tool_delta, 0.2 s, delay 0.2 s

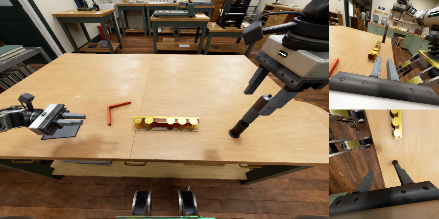R 227 182 197, 1 100 1, 0 -1 100, 62. L -315 329 246, 99 10 3, 3 0 -100, 16. Base. Head 0 48. Camera 469, 0 74 67, 100 0 0

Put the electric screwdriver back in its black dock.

R506497500500501500500 L500500500500500500500 B500500500 E501500
